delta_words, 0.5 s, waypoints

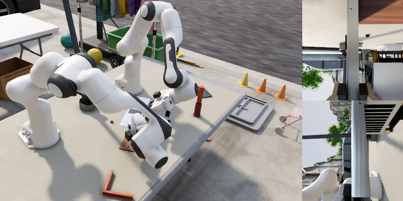R -49 844 1109, -52 0 86, -1 100 0, 1. L 50 876 1365, -83 51 20, -24 -1 -97, 15. Camera 1012, 3 53 85, 100 -6 0

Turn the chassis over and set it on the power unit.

R down 2 tipaway 0 open 22 L right 1 down 2 near 1 tipaway 0 open 15
